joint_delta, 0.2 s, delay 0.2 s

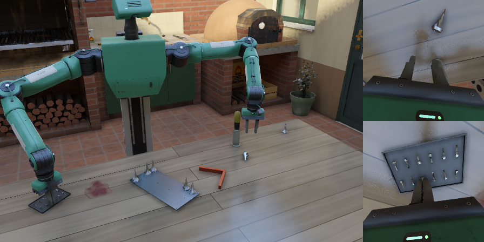R joints 74 58 -106 85 -97 60 -14, 578 -442 775, 0 0 -100, -69 73 0, 2. L joints 47 94 -72 112 84 -65 3, 392 555 884, 0 -1 -100, -27 -96 2, 36. Torso joints 679. Base. Camera 1768 -149 1637, -88 21 -42, 24 97 -2

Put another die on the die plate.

R503502501503501504500498 L488572462426576561566500 T496 B500500500
